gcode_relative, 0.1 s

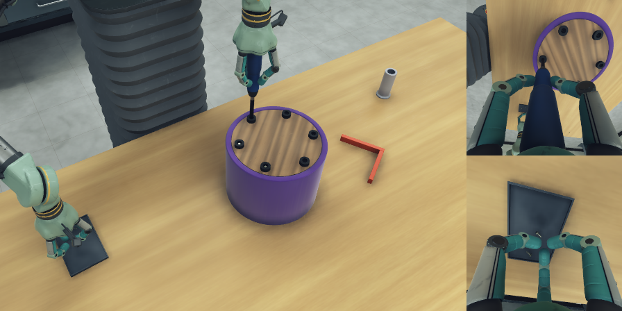R 473 -414 27, 0 0 -100, -26 -97 0, 11, tips 0 -14 132, 12 7 133, -12 7 132. L 480 105 332, 1 -2 -100, 71 71 0, 22, tips 0 19 146, 19 -13 147, -13 -6 146. Base. Camera 1130 -340 973, -56 34 -76, 51 86 0

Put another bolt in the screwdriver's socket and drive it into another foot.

T1 G91 G1 X0.0 Y0.0 Z0.0 A0.0 B0.0 C0.0 S11.3
T2 G91 G1 X2.1 Y0.1 Z5.7 A0.0 B0.0 C0.0 S6.9
